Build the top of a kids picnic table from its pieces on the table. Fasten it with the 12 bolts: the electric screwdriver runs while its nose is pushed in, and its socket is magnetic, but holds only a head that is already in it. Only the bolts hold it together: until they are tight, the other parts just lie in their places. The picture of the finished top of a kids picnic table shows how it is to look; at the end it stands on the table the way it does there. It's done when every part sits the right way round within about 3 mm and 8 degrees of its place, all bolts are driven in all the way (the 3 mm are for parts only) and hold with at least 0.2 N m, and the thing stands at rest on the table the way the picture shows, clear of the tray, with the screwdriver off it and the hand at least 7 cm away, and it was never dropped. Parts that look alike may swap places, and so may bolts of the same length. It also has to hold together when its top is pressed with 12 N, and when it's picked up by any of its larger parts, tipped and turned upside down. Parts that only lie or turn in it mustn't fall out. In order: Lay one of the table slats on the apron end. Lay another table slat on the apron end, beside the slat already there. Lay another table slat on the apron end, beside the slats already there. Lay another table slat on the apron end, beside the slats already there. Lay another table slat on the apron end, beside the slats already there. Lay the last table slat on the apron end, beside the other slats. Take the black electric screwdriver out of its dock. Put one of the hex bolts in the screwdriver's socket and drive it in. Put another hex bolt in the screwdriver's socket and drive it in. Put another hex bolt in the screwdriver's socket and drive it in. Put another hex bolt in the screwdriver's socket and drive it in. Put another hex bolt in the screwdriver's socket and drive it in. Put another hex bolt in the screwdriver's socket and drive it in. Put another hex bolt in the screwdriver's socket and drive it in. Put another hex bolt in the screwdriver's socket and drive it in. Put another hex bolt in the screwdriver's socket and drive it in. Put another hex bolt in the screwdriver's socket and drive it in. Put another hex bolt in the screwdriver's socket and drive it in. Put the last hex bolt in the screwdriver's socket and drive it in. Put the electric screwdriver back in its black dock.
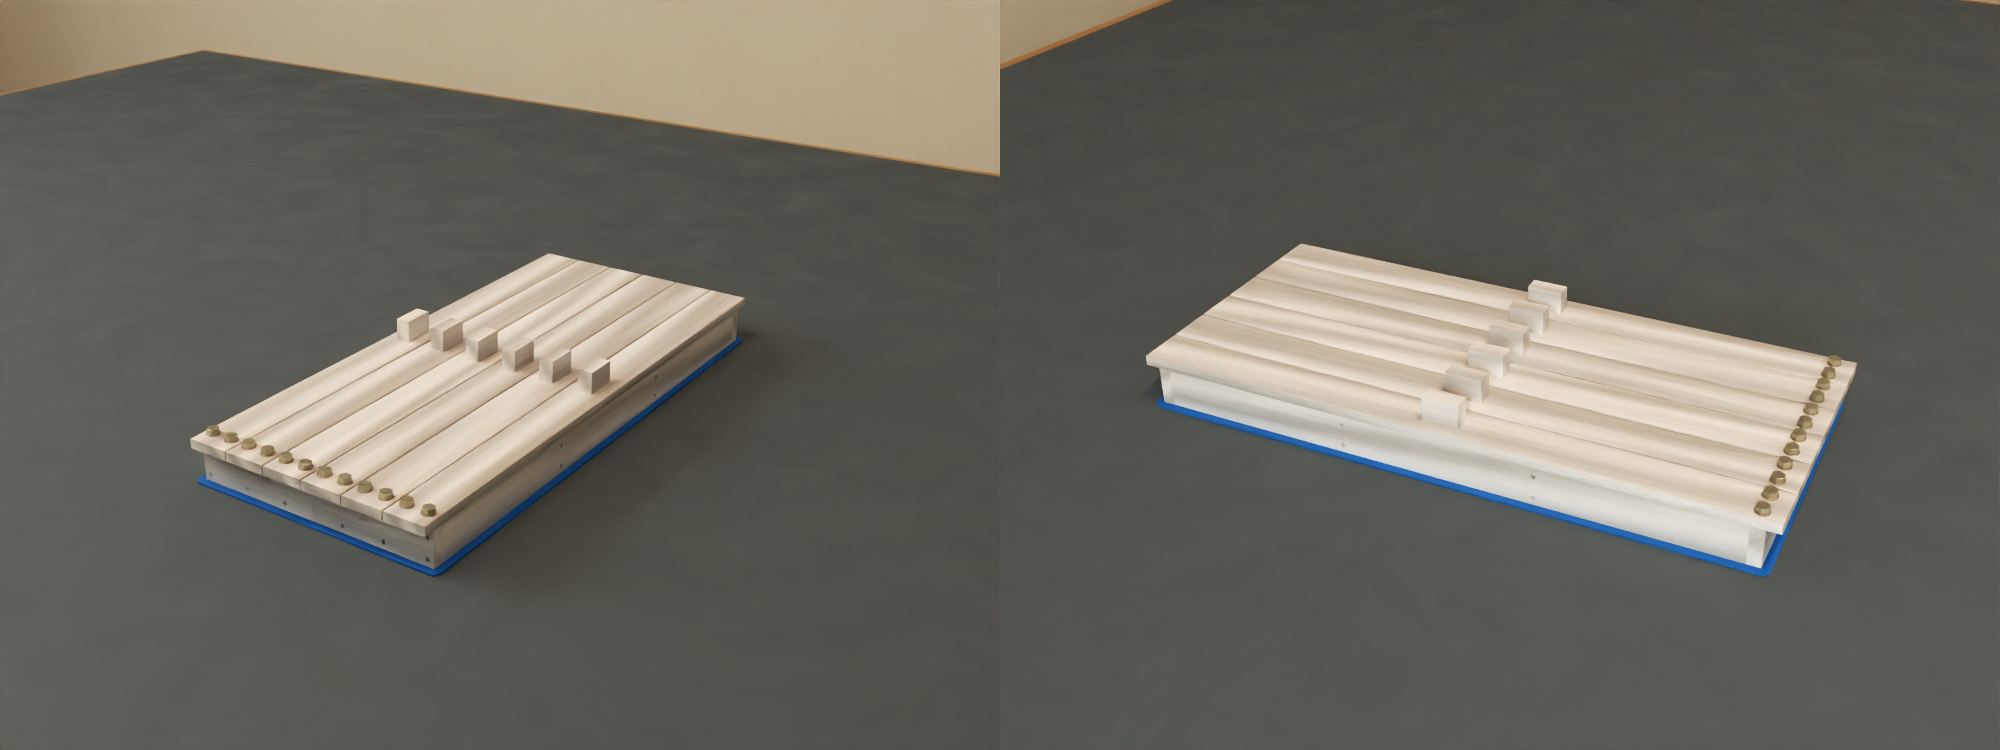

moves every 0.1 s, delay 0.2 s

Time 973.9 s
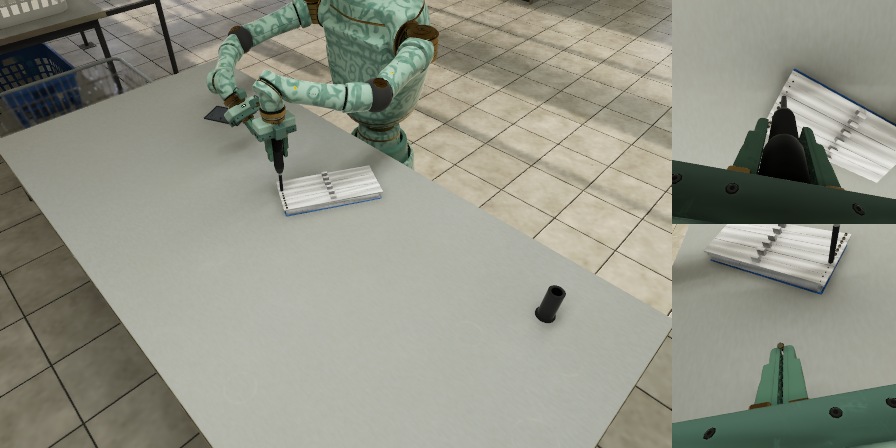C545 R438724573556570456439499421002e413680668 L457707525501600497588500548034e526665539

hold
L501504500
hold
hold
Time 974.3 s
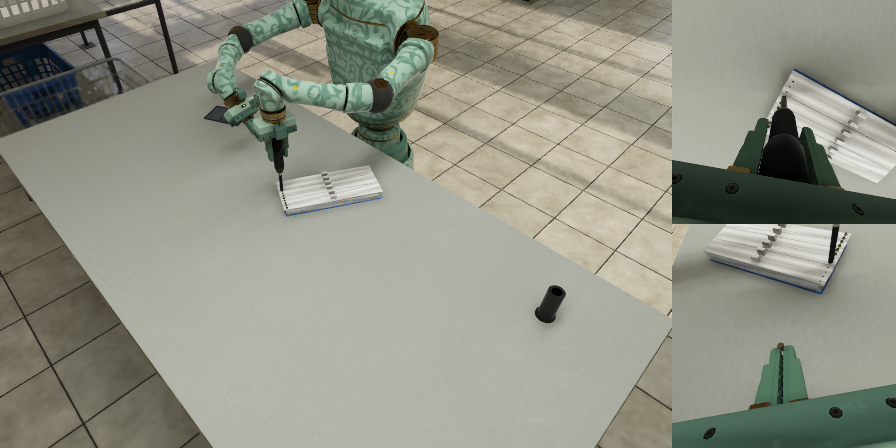C545 R438724573556570456439499421002e413680668 L457707525501600496588501548034e526666539

hold
hold
L501504500
hold
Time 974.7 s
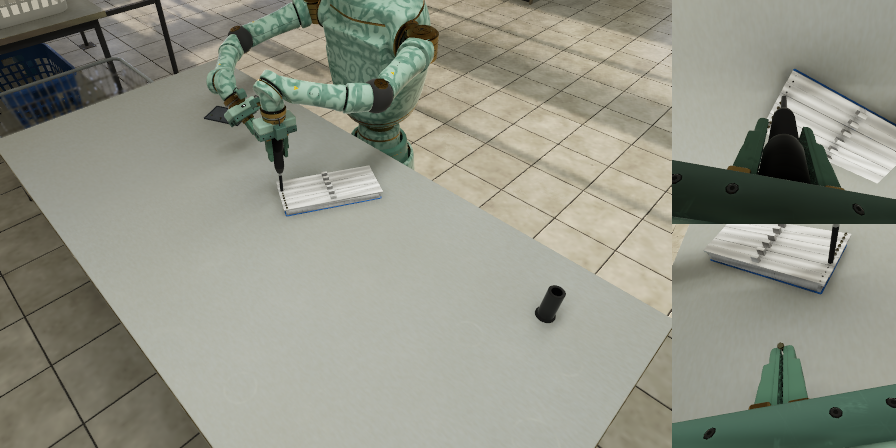C545 R438724573556570456439499421002e413680668 L457707525501600497588501548034e527666539

hold
hold
hold
hold
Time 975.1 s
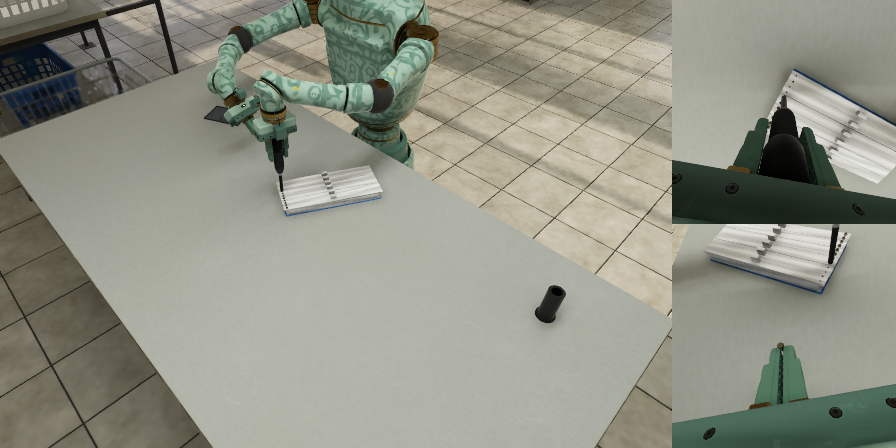C545 R438724573556570456439499421002e413680668 L457707525501600497588501548034e527666538

hold
hold
hold
hold
